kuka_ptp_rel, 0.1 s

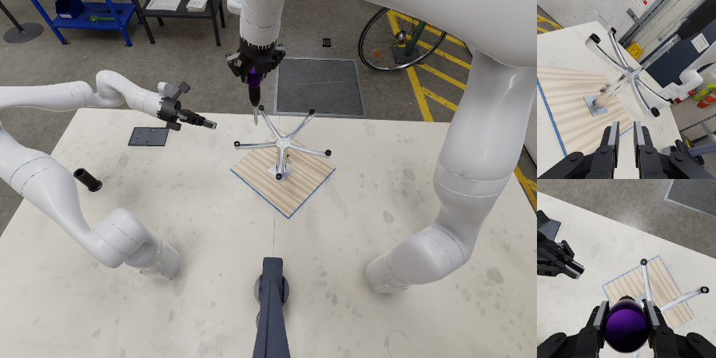R joints 30 23 -35 68 26 76 139, 447 70 1165, 33 15 -93, 37 -93 -2, 36. L joints -58 74 -67 97 -9 64 63, 456 228 968, -17 -95 -25, -71 -6 71, 15. Camera -93 4 1570, 51 3 -86, 6 -100 0

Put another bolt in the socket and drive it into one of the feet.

R: PTP_REL {A1 -2.47, A2 -2.59, A3 0.13, A4 4.26, A5 -1.47, A6 -2.03, A7 -0.62}
R: GRIP(26.8)
L: PTP_REL {A1 1.03, A2 -2.14, A3 2.36, A4 -0.41, A5 -0.92, A6 0.38, A7 -4.69}
